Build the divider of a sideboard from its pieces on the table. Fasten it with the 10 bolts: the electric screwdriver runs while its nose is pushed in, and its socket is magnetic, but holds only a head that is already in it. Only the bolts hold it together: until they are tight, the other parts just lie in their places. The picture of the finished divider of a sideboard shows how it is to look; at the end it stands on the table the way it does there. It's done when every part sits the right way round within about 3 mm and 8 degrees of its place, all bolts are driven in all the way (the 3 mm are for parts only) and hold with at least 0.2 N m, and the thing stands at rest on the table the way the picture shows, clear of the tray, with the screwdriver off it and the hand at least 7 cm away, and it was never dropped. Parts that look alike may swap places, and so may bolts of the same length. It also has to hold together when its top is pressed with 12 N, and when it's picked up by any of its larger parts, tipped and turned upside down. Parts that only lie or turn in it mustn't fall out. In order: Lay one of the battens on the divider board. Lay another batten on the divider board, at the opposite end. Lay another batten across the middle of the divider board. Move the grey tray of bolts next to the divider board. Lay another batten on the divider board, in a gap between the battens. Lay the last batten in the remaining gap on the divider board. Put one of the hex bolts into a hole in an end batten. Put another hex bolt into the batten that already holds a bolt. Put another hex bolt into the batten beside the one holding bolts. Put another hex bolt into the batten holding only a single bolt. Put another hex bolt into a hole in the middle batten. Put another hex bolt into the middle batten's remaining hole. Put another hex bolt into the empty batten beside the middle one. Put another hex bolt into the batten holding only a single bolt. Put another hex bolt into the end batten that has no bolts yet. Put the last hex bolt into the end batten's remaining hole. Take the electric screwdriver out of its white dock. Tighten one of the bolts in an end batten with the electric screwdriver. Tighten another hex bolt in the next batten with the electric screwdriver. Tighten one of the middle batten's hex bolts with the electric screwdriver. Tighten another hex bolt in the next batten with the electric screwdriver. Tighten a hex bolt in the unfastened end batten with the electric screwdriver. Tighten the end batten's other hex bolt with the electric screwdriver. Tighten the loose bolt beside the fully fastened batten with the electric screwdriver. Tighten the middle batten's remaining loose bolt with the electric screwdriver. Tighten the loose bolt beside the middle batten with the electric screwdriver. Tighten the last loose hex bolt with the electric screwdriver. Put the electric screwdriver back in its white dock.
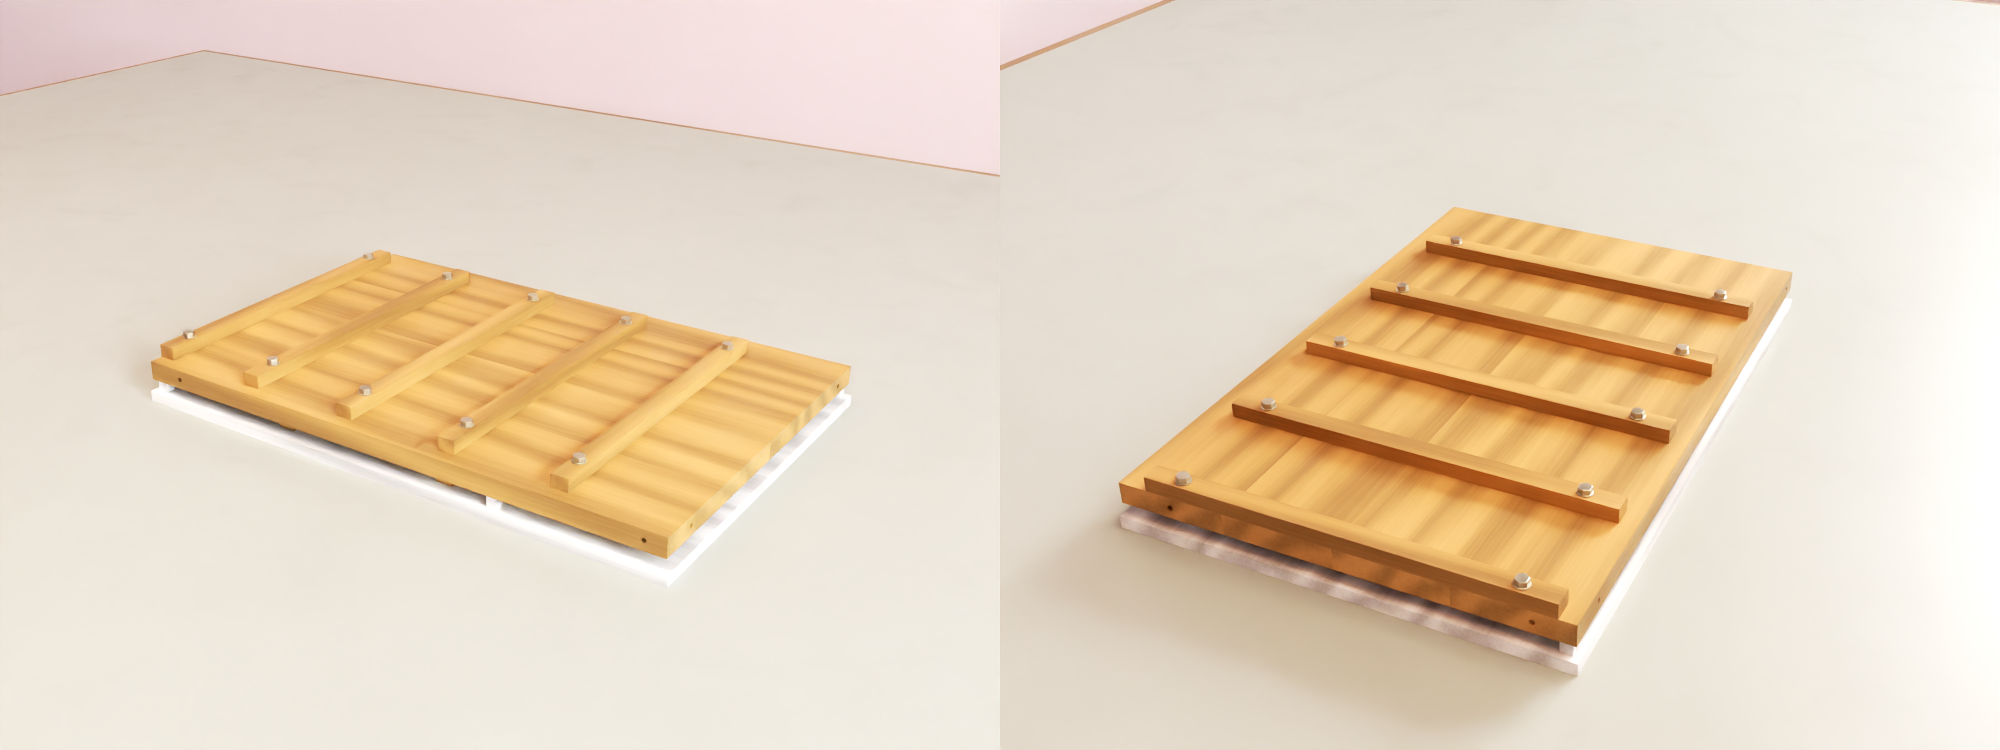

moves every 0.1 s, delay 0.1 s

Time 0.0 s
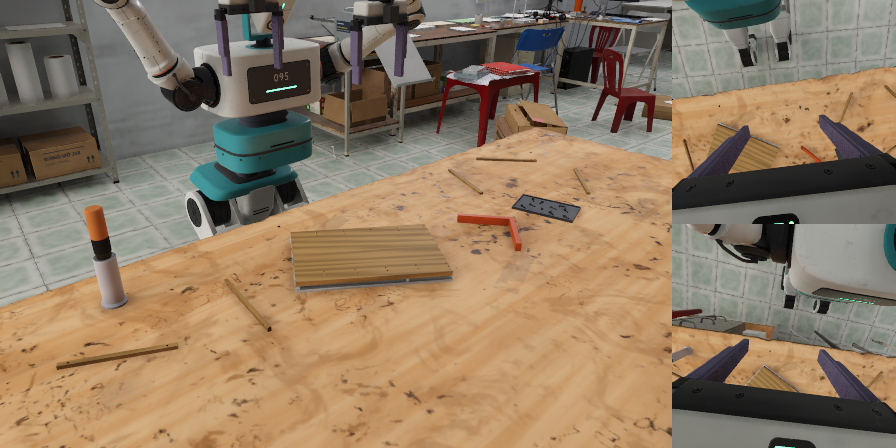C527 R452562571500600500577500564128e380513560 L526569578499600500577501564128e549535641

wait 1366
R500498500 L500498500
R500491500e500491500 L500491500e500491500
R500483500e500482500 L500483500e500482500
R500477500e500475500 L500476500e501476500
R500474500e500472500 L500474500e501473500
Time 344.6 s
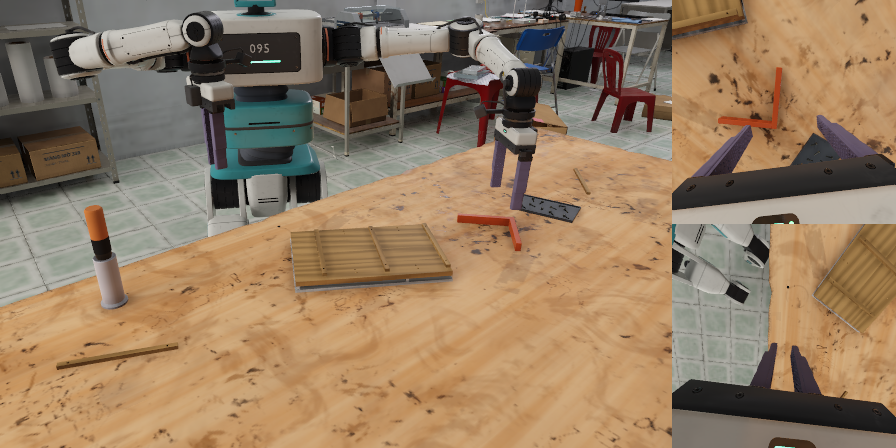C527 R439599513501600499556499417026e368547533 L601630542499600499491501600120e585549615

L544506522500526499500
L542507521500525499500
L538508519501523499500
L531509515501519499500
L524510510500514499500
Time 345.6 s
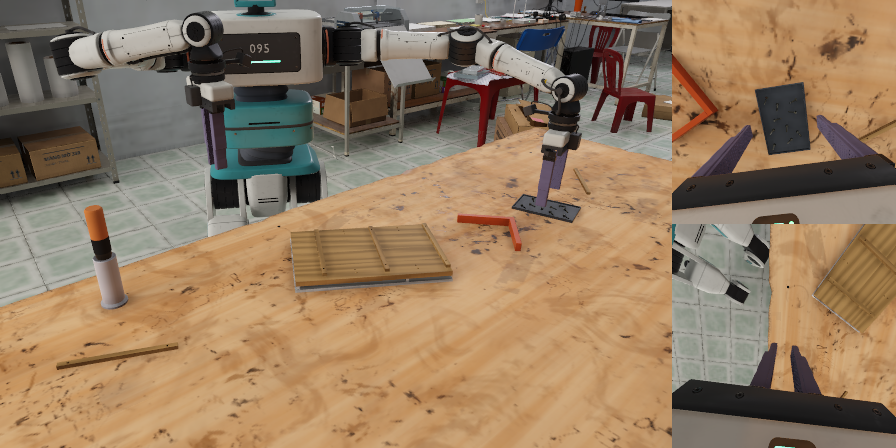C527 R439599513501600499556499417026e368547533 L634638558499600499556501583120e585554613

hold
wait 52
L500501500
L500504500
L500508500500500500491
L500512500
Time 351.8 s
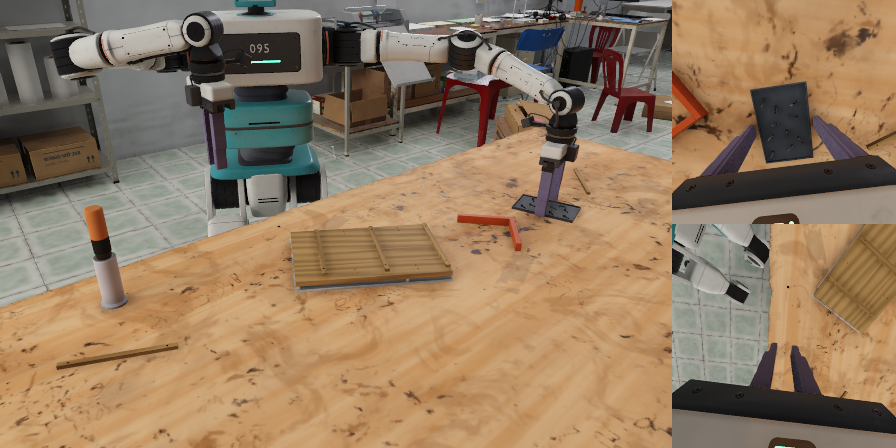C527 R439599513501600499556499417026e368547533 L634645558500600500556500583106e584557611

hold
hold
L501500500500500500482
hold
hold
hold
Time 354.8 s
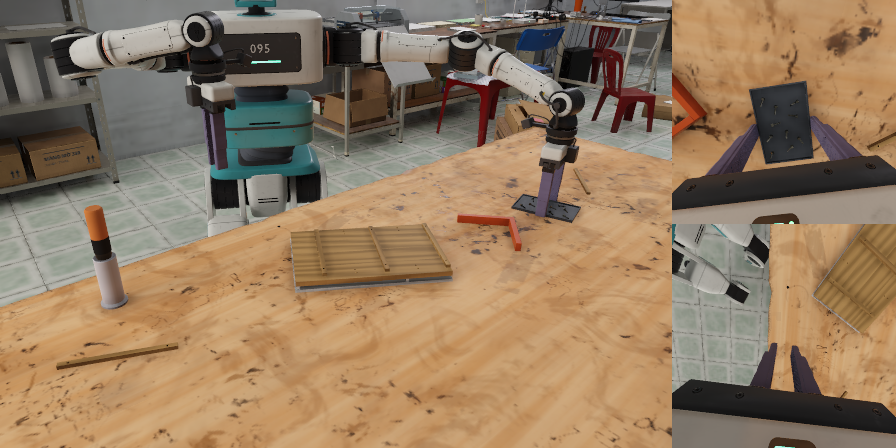C527 R439599513500600500556499417026e368547533 L634645558500600500556500583096e584557611

L500483500
L498478500
L496478499
L492480499500499500500
L488483499500498500500e502492511
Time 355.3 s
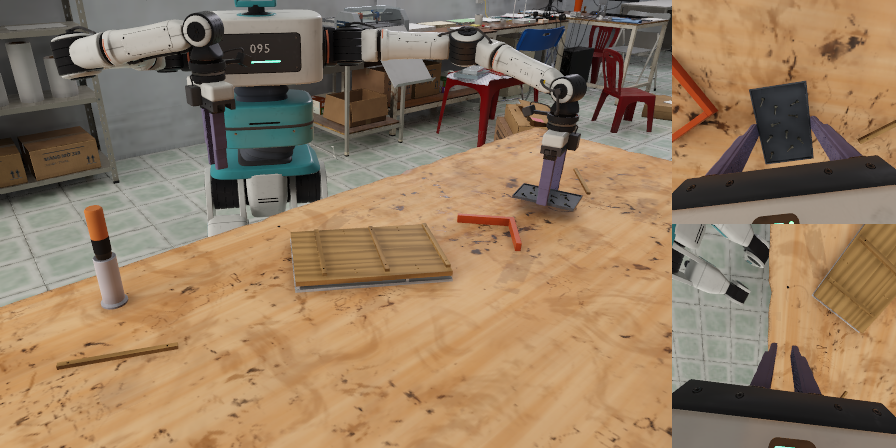C527 R439599513500600499556499417026e368547533 L634637558500600500555500583096e585554614

L483485498499497500500
L478488498499497500500
L474490498500496501500
L470491497500495501500
L467493498500495500500
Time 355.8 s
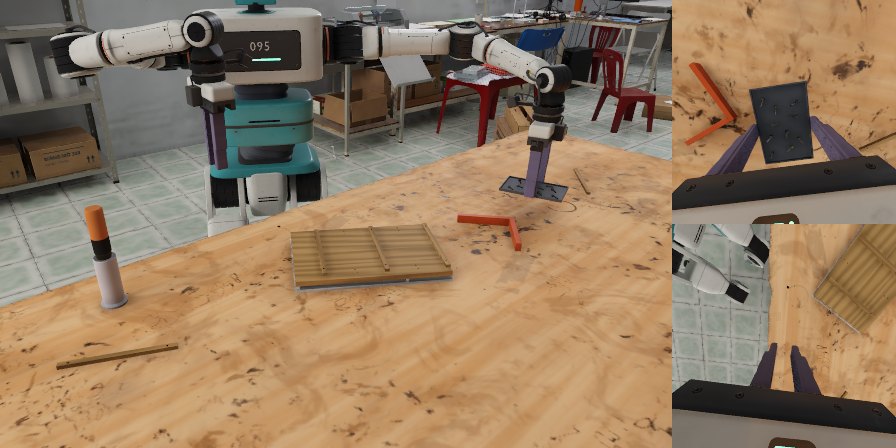C527 R439600513500600500556499417026e367546533 L623631557500600500550500587096e586552622

L466494499500496500500
L465495498500495501500
L465496498500495501500
L466496497500495501500
L466496497500495501500
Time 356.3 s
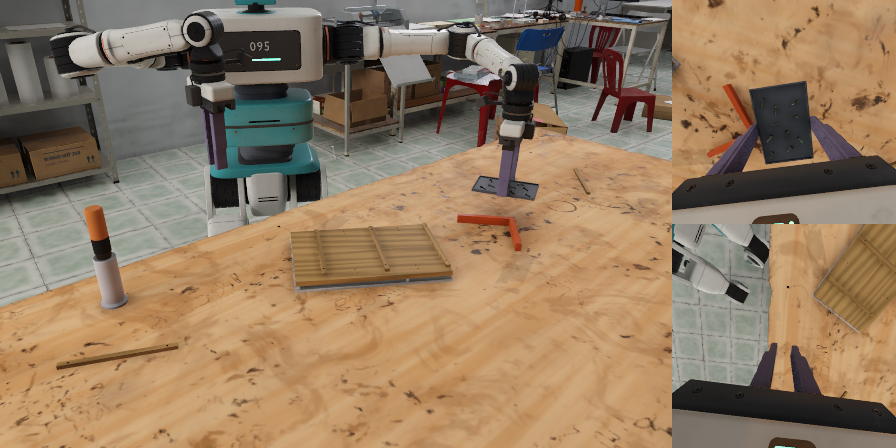C527 R439599513500600500556499417026e367546533 L604630556501600500541500591096e586553628

L466497497500495501500
L466498498500495500500
L466498498500496500500
L466497497500496501500
L466496497500495501500
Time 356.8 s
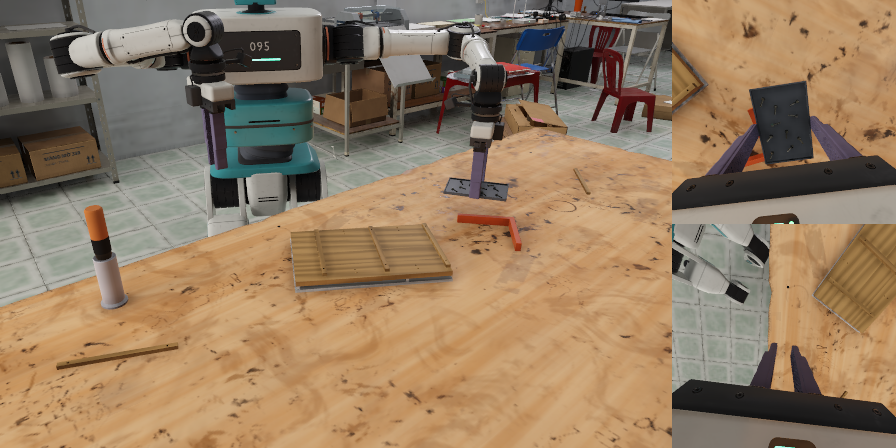C527 R439599513500600499556499417026e367546533 L588631554501600500533500594096e586554629

L466496498500495500500
L466497499500495500500
L465498498500495500500e499494490
Re500503500 L465498497500495501500
L466498497500495501500e499494486
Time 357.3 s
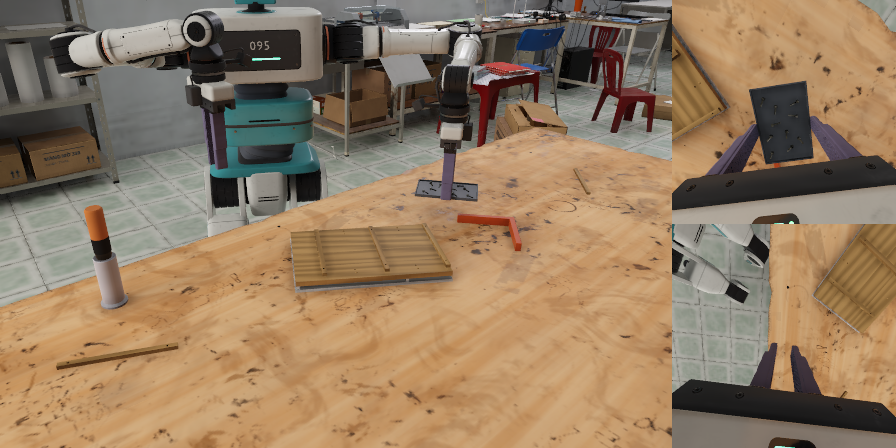C527 R439599513500600499557499418026e367546533 L569631553501600500523500597096e586552625

L466499498500495500500
L466499497499495500500
L466501498500495501500e497494481
Re500504500 L468501496500496501500
L472503498500496500500e495494480
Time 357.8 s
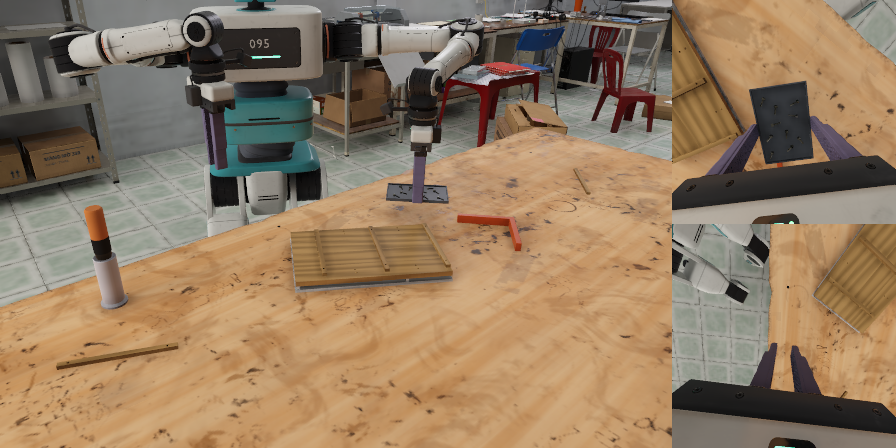C527 R439599513501600499557499418026e367546532 L549632551500600499512501599096e585550616

L477505499500497500500
L481504498499498500500
L485508501500498501500
L490509500
L494510500500499500500
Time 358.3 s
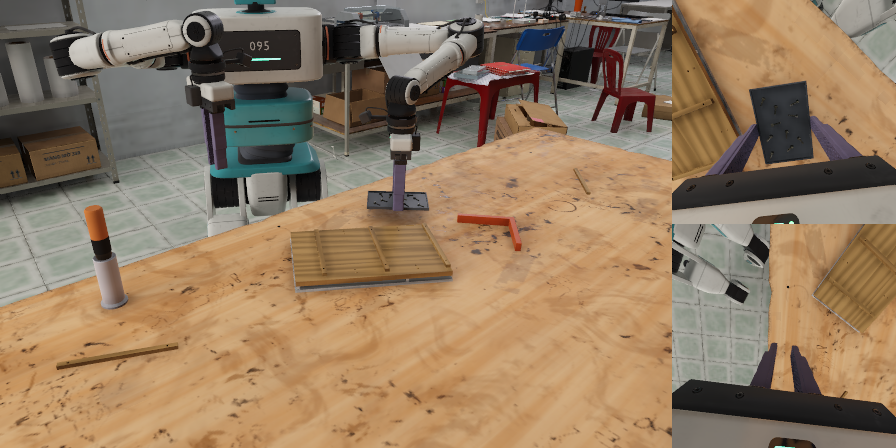C527 R439599513501600499556499417026e368547532 L538637550500600499507501600096e583548607

L497510500
L499510500
L500508500
L500506500
L499504500
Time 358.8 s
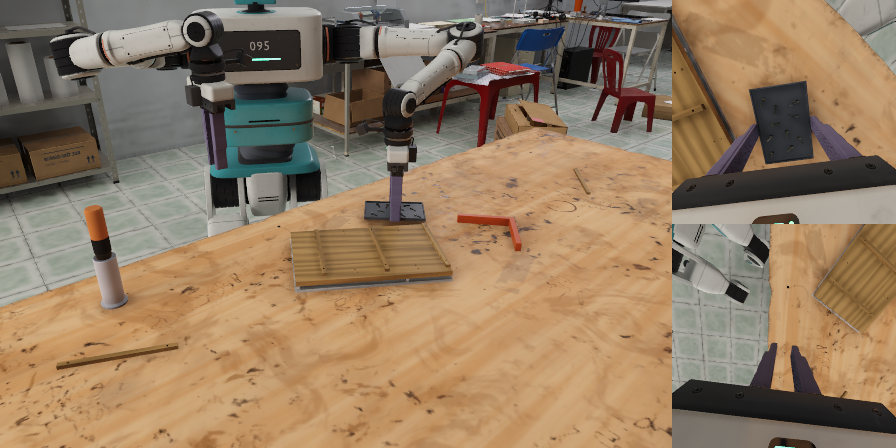C527 R439599513501600499557499417026e368547532 L537644550500600499507501600096e582550604

L500502500
L500500500
L500499500
L499499500
hold
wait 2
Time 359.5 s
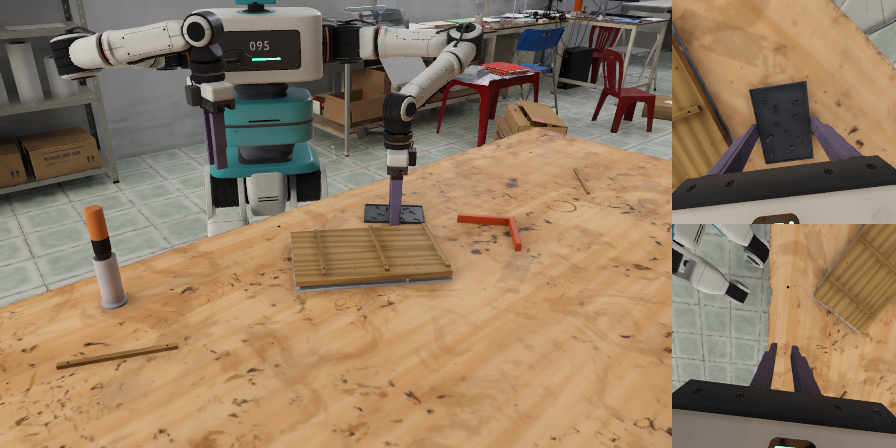C527 R439599513501600499556499417026e368547532 L537645550500600499506501600096e582551603

hold
hold
hold
hold
hold
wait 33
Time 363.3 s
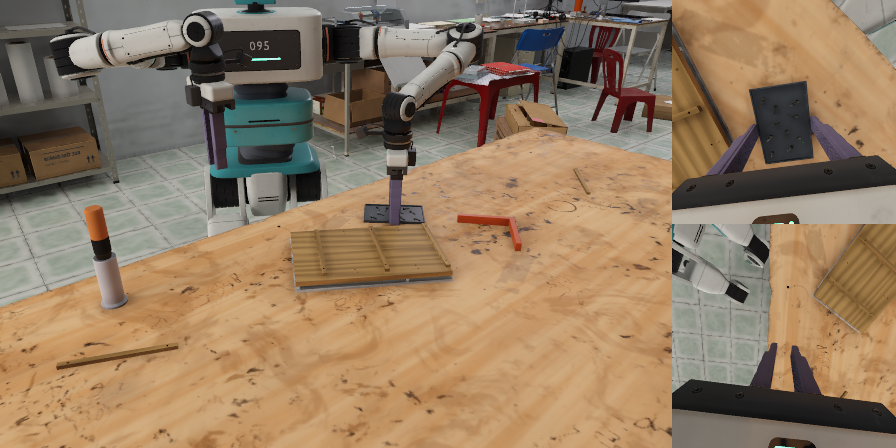C527 R439599513501600499556499417026e368547532 L537645550500600499507501600096e582551603

hold
hold
hold
hold
hold
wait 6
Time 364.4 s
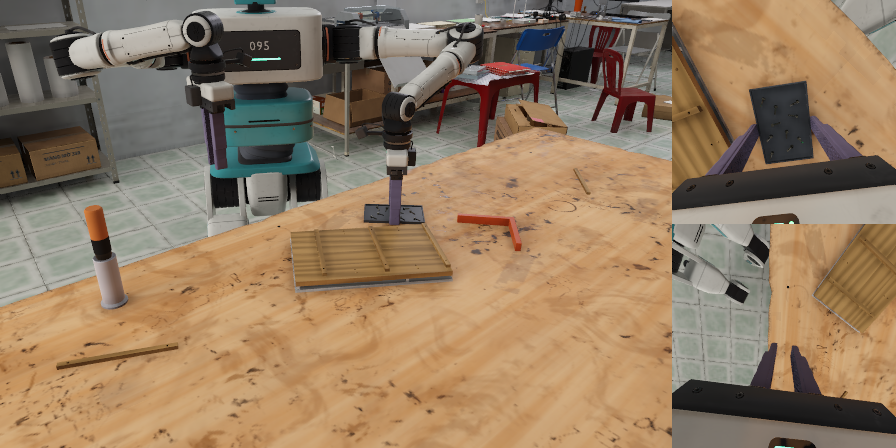C527 R439599513501600499556499417026e368547532 L537645550501600499507501600096e582551603

hold
hold
hold
hold
hold
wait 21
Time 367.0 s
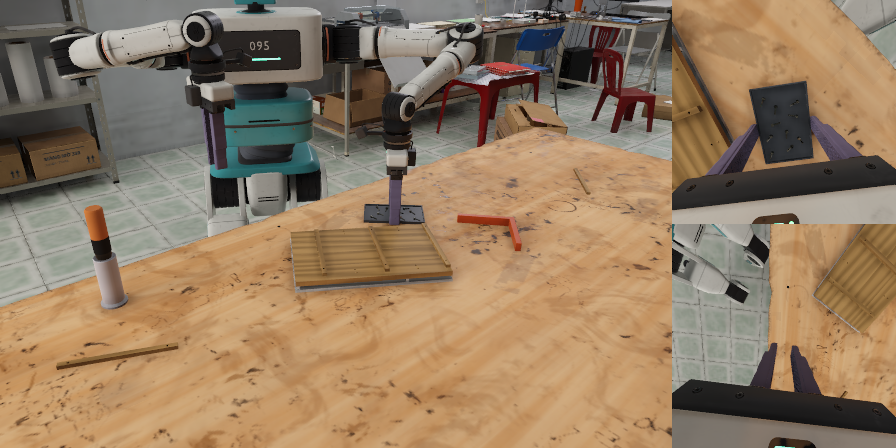C527 R439599513501600499556499417026e368547532 L537645550501600499507501600096e582551603

hold
hold
hold
hold
hold
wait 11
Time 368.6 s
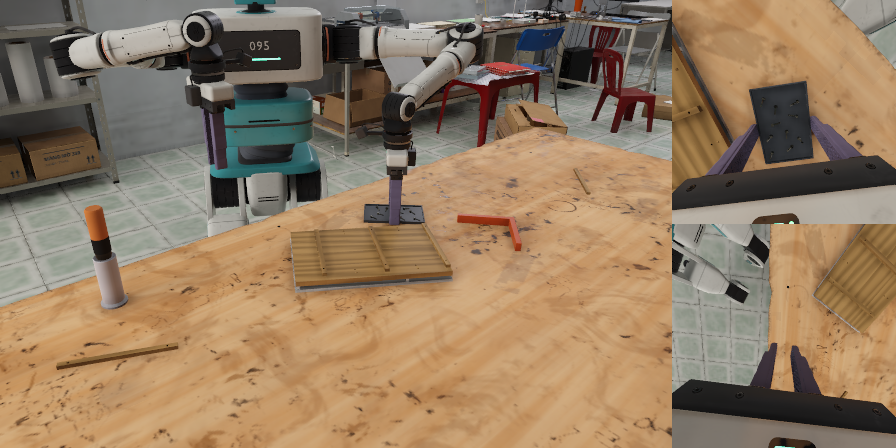C527 R439599513501600499556499417026e368547532 L537645550500600499507501600096e582551603

hold
hold
hold
hold
hold
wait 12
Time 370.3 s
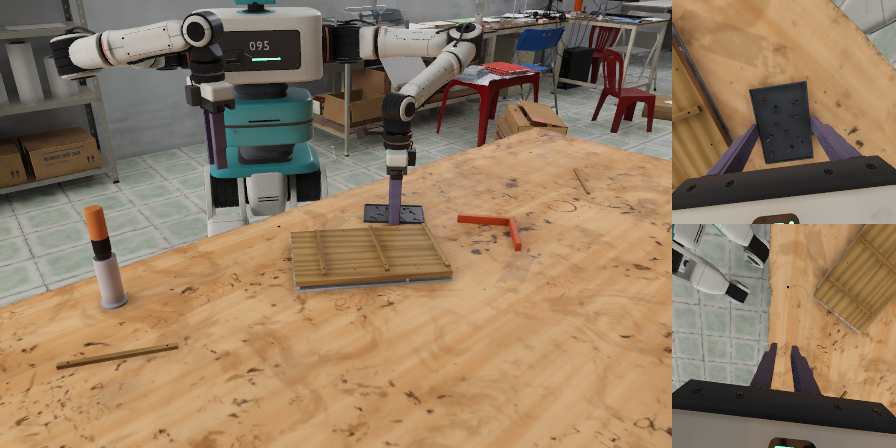C527 R439599513501600499556499417026e368547532 L537645550501600499507501600096e582551603

hold
hold
hold
hold
hold
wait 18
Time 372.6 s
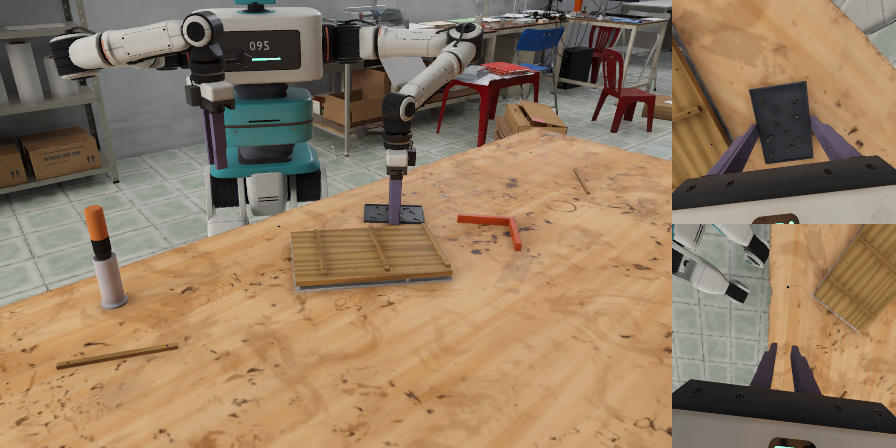C527 R439599513501600499556499417026e368547532 L537645550501600499507501600096e582551603

hold
hold
hold
hold
hold
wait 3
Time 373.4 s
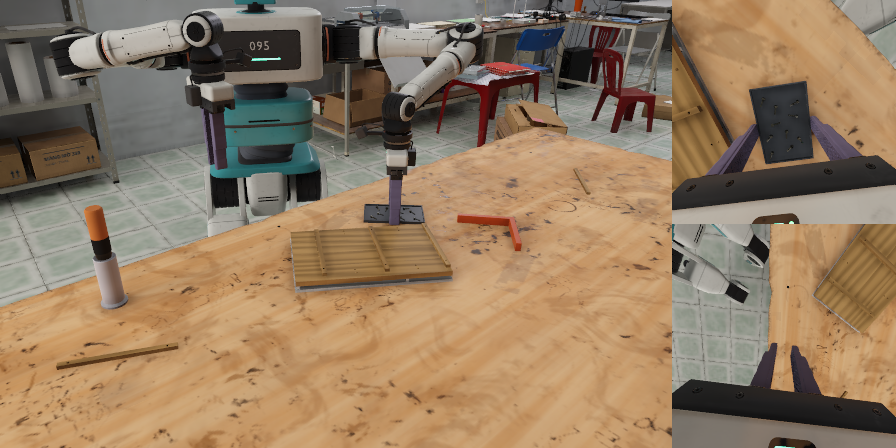C527 R439599513501600499556499417026e368547532 L537645550501600499507501600096e582551603

hold
hold
hold
hold
hold
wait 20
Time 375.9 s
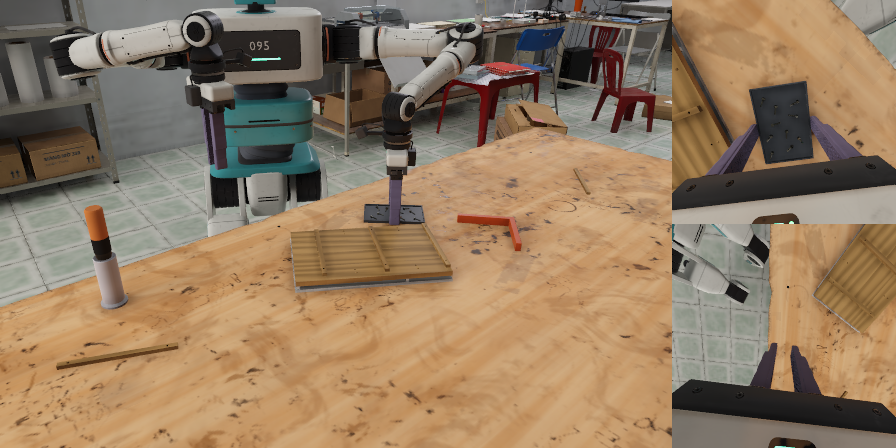C527 R439599513501600499556499417026e368547532 L537645550500600499507501600096e582551603

hold
hold
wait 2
L500502499500500501520
hold
hold
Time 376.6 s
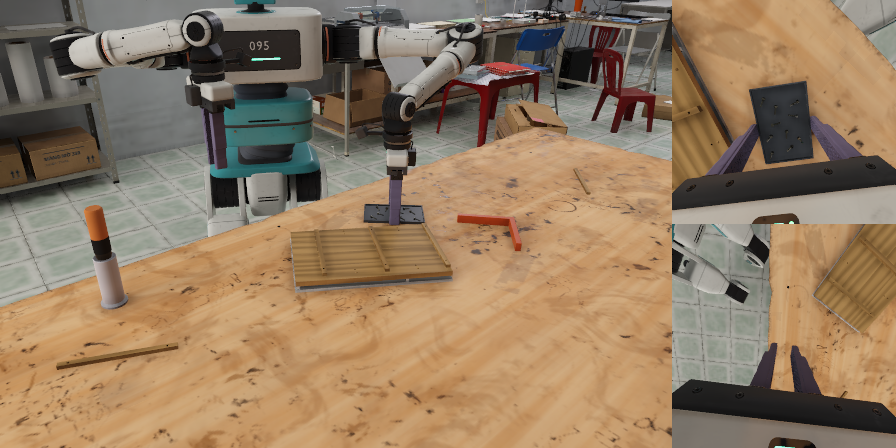C527 R439599513501600499556499417026e368547532 L537645550500600499507501600096e582551603

hold
L500502500500500500500
hold
hold
hold
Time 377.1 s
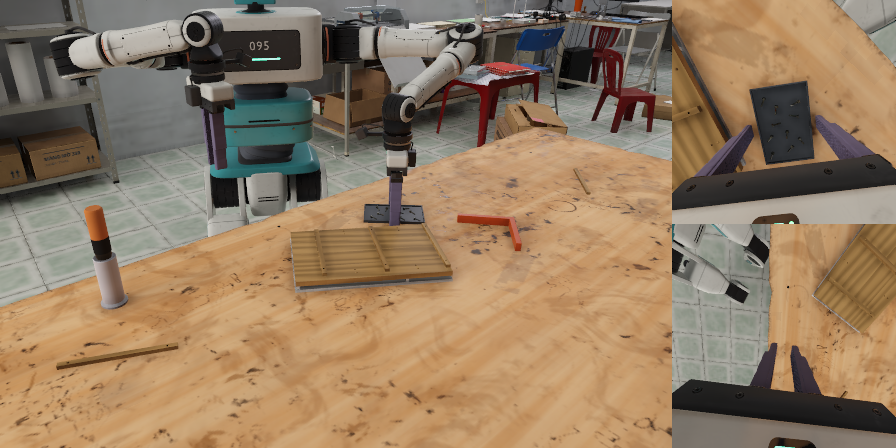C527 R439599513501600499556499417026e368547532 L537646550500600499507501600116e582551603

L500500501
L500497501
L500493500
L500487500
L500482500e501492504
L500480499
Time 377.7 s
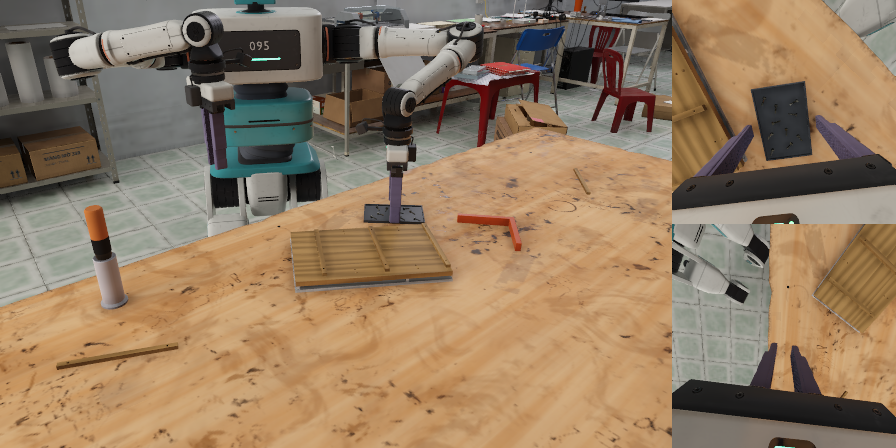C527 R439599513501600499556499417026e368547532 L536642550500600499507501600116e582551604

L500480500
L500485500
L500490499
L501495500
L501498500
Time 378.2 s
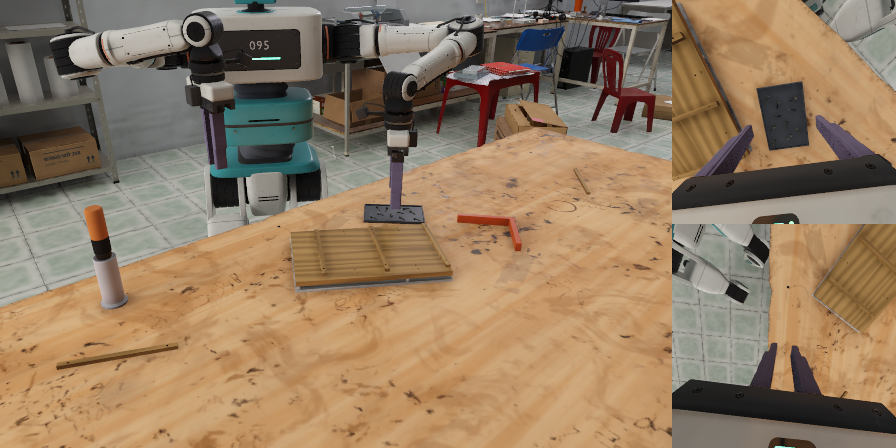C527 R439599513501600499556499417026e368547532 L537634550500600499507501600116e583548606

hold
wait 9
B500500501
R501500500500499500500 L501500501 B500500504
R504500500 L503500503500499500500 B500500510
R507500500500498500500 L505500506500498500500 B500500515
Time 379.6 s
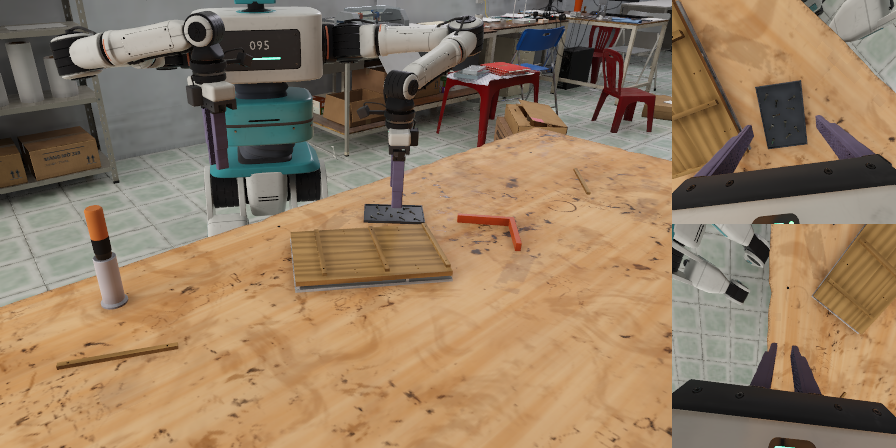C527 R439599513501600499557499418026e368547532 L537633550500600499506501600116e583547607

R509500500500498500500 L506500507500498500500 B500500521
R510500500500498500500 L506500507500498500500 B500500526
R510500499500498500500 L506500508500497500500 B500500531
R510500500500497500500 L506500508 B500500536
R509500501 L506500508500498500500 B500500541
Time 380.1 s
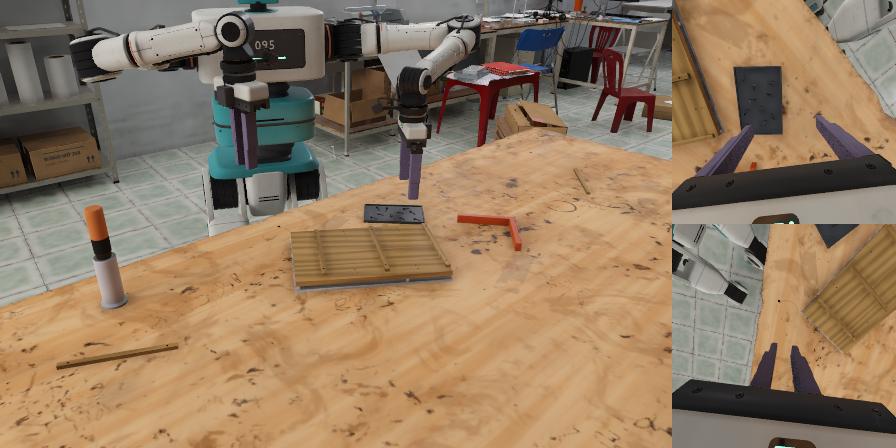C527 R456599513501600500568499427026e381547525 L547633564500600499491501600116e585549624

R509500501499498500500 L505500508500498500500 B500500545
R509500501499497500500 L505500508500498500500 B500500550
R509500502 L504500508500498500500 B500500555
R508500502500498500500 L504500508500497500500 B500500559
R507500502500498500500 L503500508 B500500562
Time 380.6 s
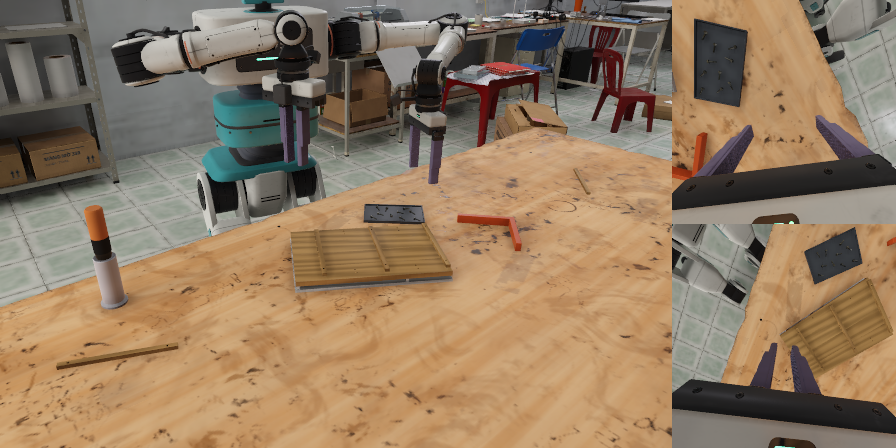C527 R483599518501600499583499444026e406546515 L560633589500600499469501595116e583550655

R506500502500498500500 L502500507500498500500 B500500566
R506500503 L502500507 B500500569
R506500503500499499500 L502500507501499500500 B500500572
R506499503500498499500 L501500506501499500500 B500500575
R505500503500498500500 L500500505500498500500 B500500578
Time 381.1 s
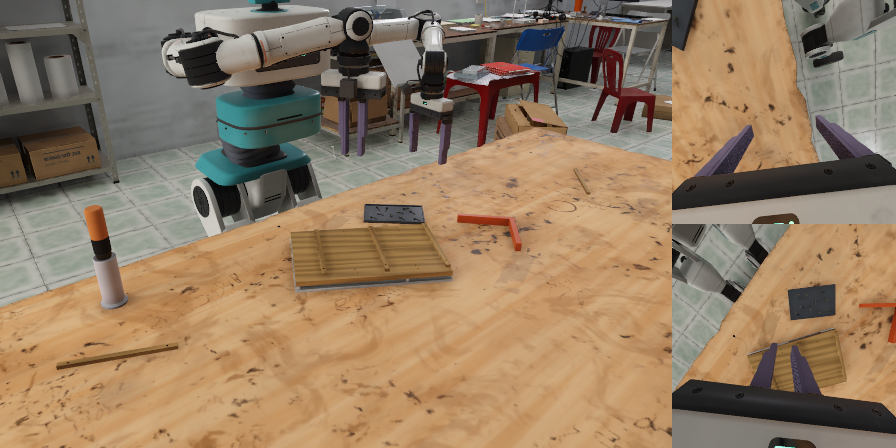C527 R513599534501600500596499471026e439546510 L567633623500600500443501582116e570551693

R504500504 L500500506 B500500580
R503500503500499500500 L500500505500499500500 B500500581
R502500502 L499500504 B500500583
R502500502 L499500503500499500500 B500500584
R502500503500499499500 L499500503 B500500585
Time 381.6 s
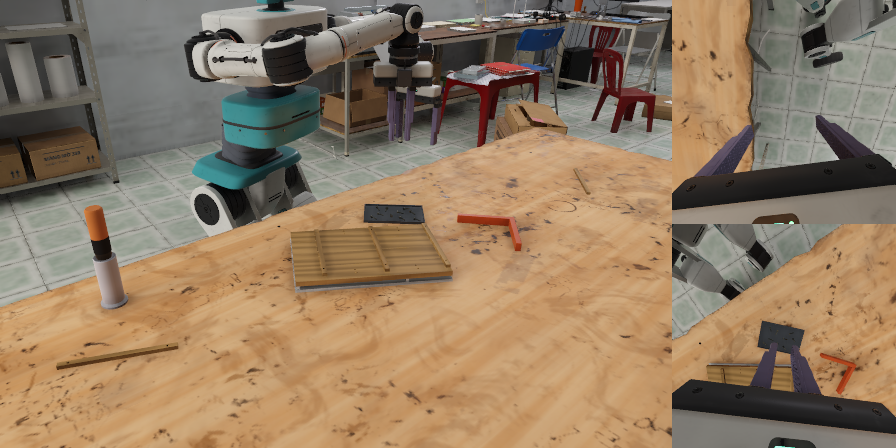C527 R541599560500600500600500504026e478546515 L562633663501600499419501559116e543552730

B500500585
R500500501 L499500501 B500500586
B500500586
B500500585
R500500500500500500500 B500500583
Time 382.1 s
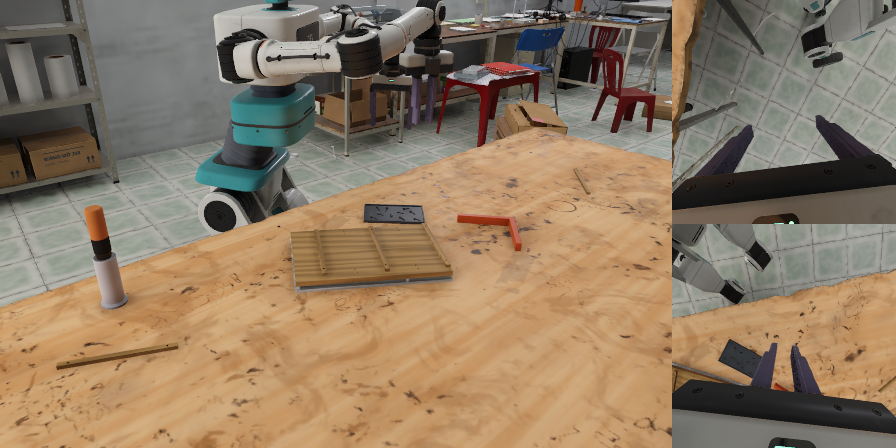C527 R558599595501600501593499537026e513546532 L544633699501600499404501529116e504553756

R500500499 L501500499 B500500582
R500500498 L502500498 B500500581
R499500497500501500500 L502500498 B500500580
R499500497 L502500498 B500500577
R500500496 L503500497500501500500 B500500574
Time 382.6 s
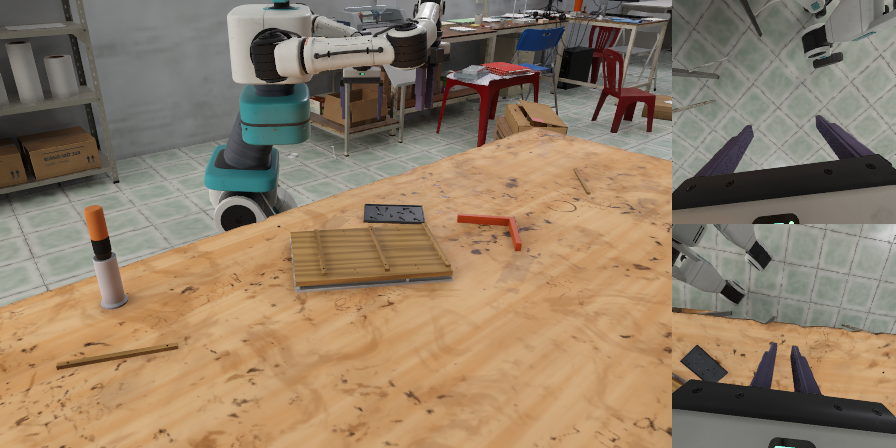C527 R563599630500600501578499563026e540546556 L519633725501600500400501499116e463553767

R500500495500501500500 L504500497 B500500571
R501500495500502500500 L504500497500502500500 B500500568
R501499495 L504500497 B500500565
R501500494500501500500 L505500497500501501500 B500500562
R501500494500502500500 L506499498500501501500 B500500557
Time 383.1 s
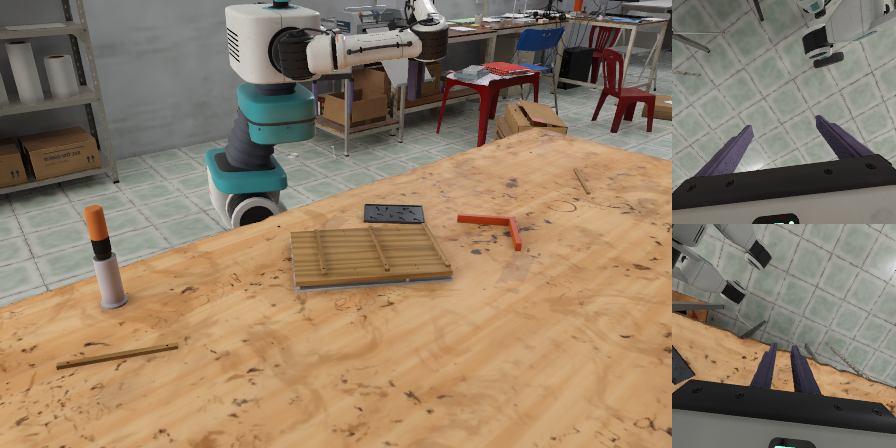C527 R560599658500600501560499580026e556546582 L494633739501600500403501475116e428552767

R502500493 L507499498501502500500 B500500553
R502500492500502500500 L508500497501502500500 B500500549
R502500492 L508500497500502500500 B500500544
R503500493500502500500 L508500497500502500500 B500500539
R503500492501502500500 L508500497500502500500 B500500534
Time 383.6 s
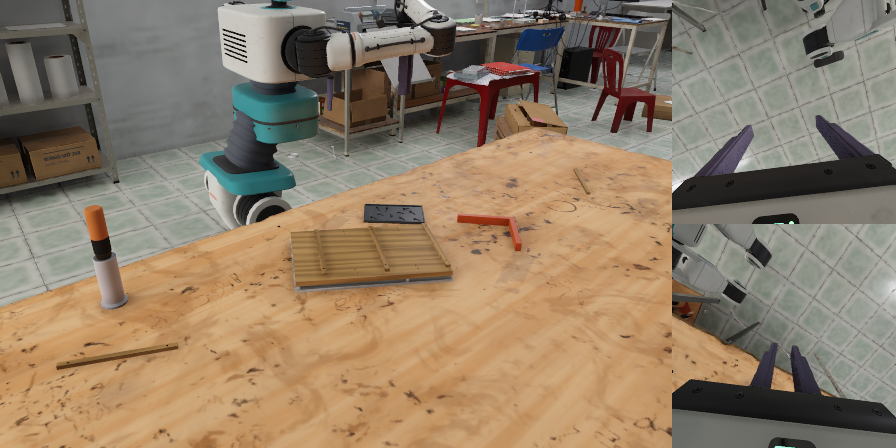C527 R554599675500600500547500588026e564546600 L477633745500600500408501460116e407551762

R503500492501502500500 L509500498500502500500 B500500530
R504500492500502500500 L509500498500502500500 B500500524
R504500492499503500500 L509500497500503500500 B500500519
R504500491500503500500 L510500497500503500500 B500500514
R504500491500502500500 L510500498500502500500 B500500508
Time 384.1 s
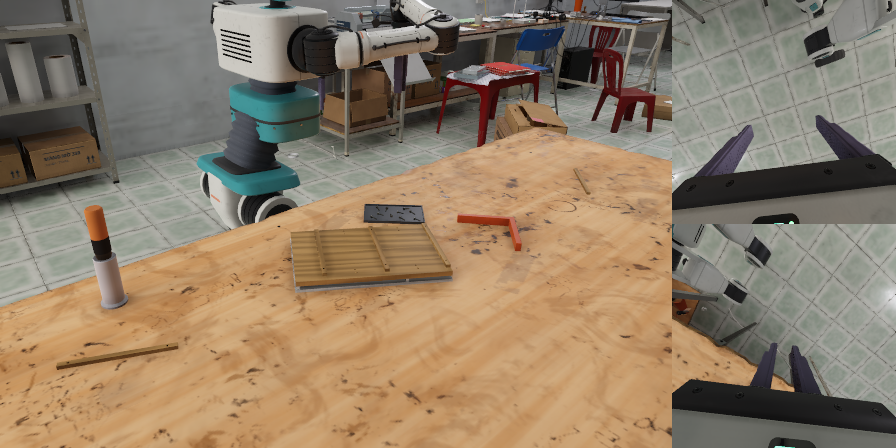C527 R551599681500600501543499590026e568547609 L470633747500600500410501456116e398549759

R504500491500502500500 L510500498500502500500 B501500503
R504500492500502500500 L509500498500503500500e511495502 B508500500
R504500494500502500500 L507500499 B521500500
R503501497 L505500500 B535500500
L503501500 B547500500
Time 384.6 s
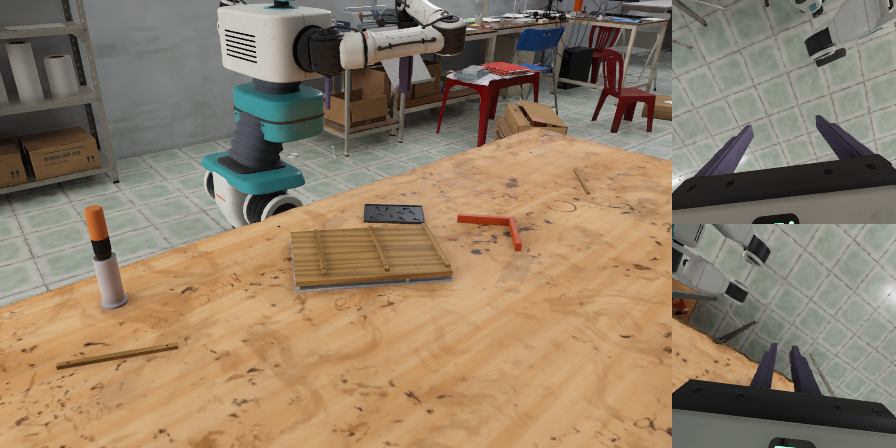C527 R557599681501600501545499589026e572547608 L478633750501600501409501458116e405548762

R501501500 L502501500 B555500500
B560500500
B561500500
B558500500
B552500500
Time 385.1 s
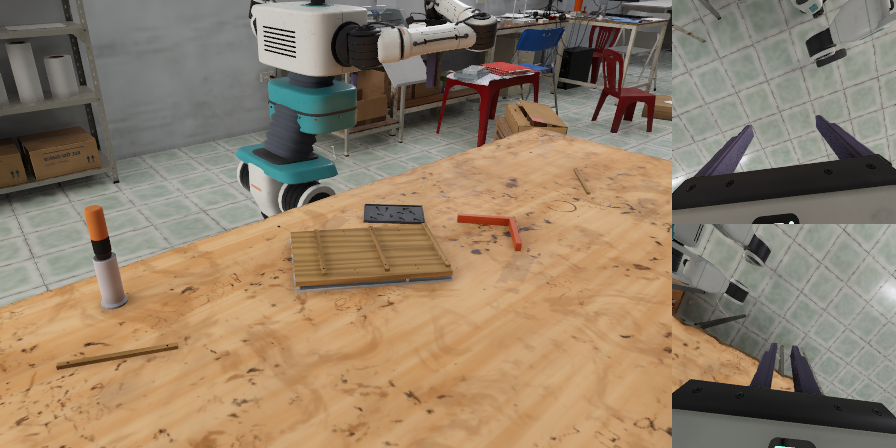C527 R582600700500600501545499589026e596547626 L503633769500600500409500458116e430548781

B542500500
B530500500
B517500500
hold
hold
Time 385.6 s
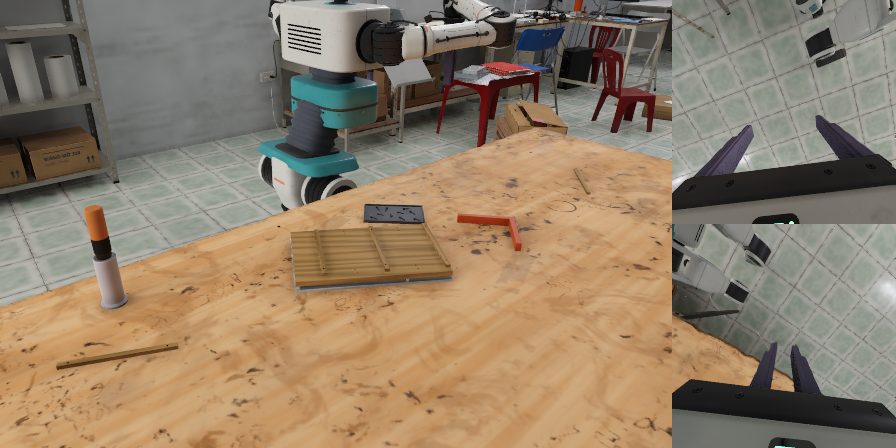C527 R596600711500600501545499589026e612547639 L517633780500600500409500458116e446548793

hold
hold
hold
hold
hold
hold
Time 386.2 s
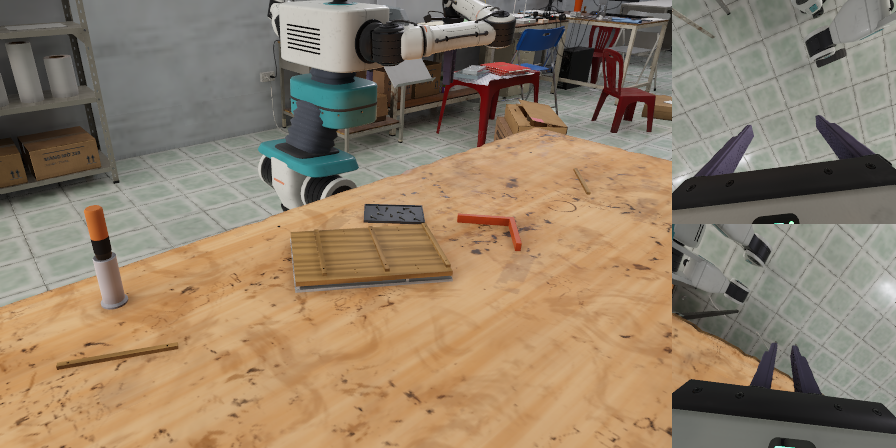C527 R595599711500600501545499589026e612547639 L517633779500600500409501458116e446548793

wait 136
R502501498500501500500
R505501494500502500500
R510503487500504500500
R515505480500507500504
R521507473500510500500
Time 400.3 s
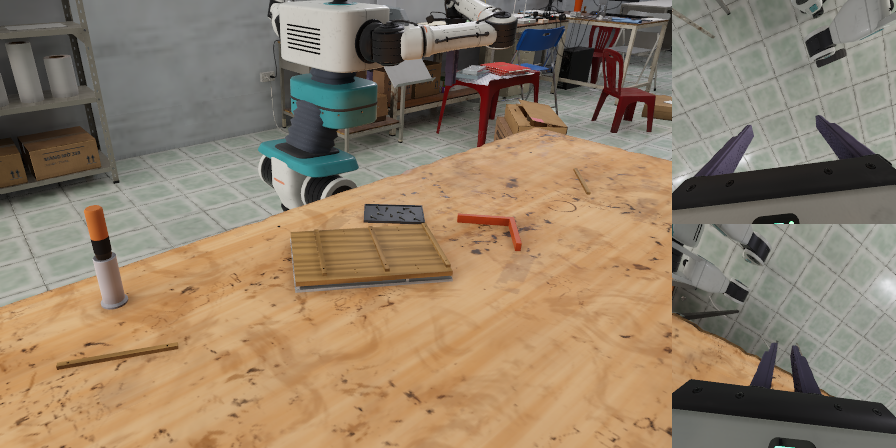C527 R598600708500600501548499588026e613548635 L517633780500600500409501458116e446548793

R526508469500512500500
R529509465500513500497
R531510463499514500500
R532511462499514500500
R531512462500514500500
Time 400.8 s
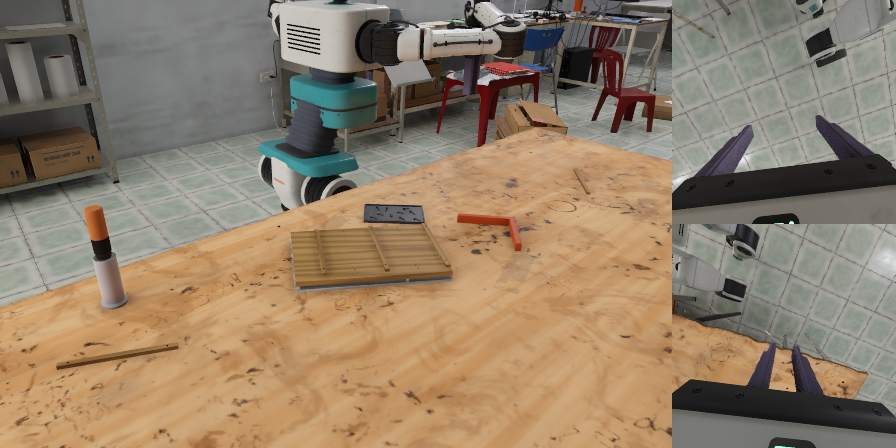C527 R610604693501600501565499576030e614551616 L517633779500600500409501458116e446548793

R530513462500514500500
R530513463500515500500
R530512463499515500500
R531511462499514500500
R532512463500514499500
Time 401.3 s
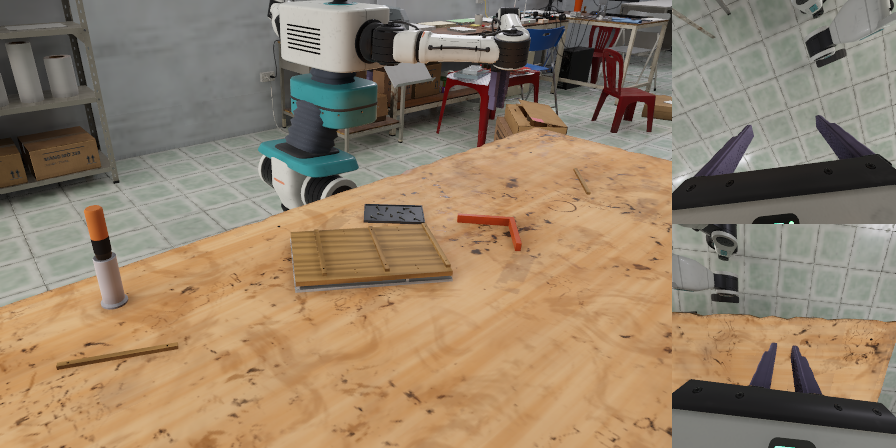C527 R629612670500600501585499553027e610555598 L517633779500600500409501458116e446548793

R531513464500514499504e491500479
R531513464500514500500
R533513463500514500500
R532514462499514500500
R531513462499514499500
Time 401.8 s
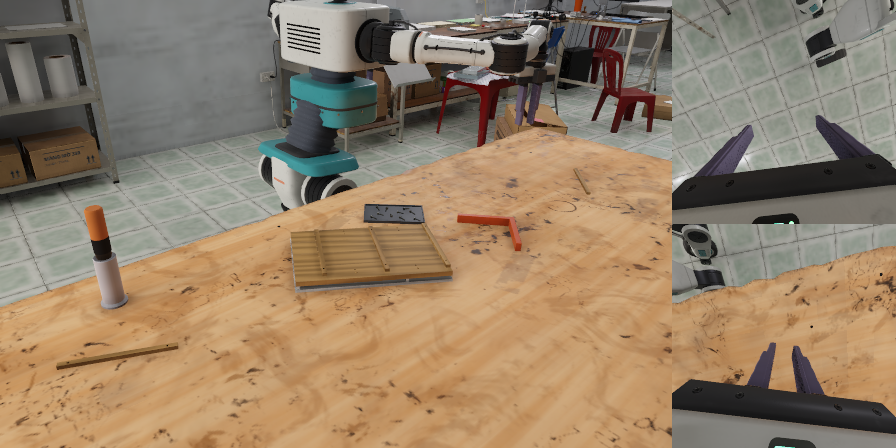C527 R645618652500600501595500531031e605556587 L517633780500600500409501458116e446547793

R530514462500515499500
R529515463500514499500
R530516463500514499500
R531516464500514499503
R529517467499513500500
